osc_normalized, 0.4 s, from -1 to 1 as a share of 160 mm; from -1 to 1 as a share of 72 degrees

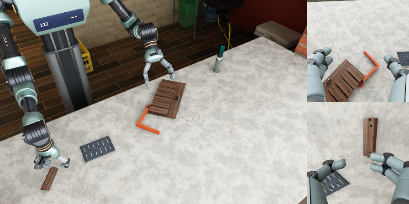R 596 -266 65, 0 0 -100, -61 -79 0, 45, tips 0 -32 129, 12 31 131, -12 31 131. L 541 294 260, 70 -12 -71, -17 -99 0, 112, tips 0 66 145, 12 -64 147, -12 -63 147. Base. Camera 1257 -188 964, -60 37 -70, 53 85 0

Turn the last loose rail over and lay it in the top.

[0.000, -0.004, -0.002, 0.000, 0.000, 0.000, 0.27, 0.000, 0.000, 0.000, 0.000, 0.000, 0.000, 0.000, 0.000, 0.000, 0.000, -0.006, 0.002, 0.000, 0.000, 0.000, -0.78, 0.000, 0.000, 0.000, 0.000, 0.000, 0.000, 0.000, 0.000, 0.000, 0.000, -0.287, 0.000]
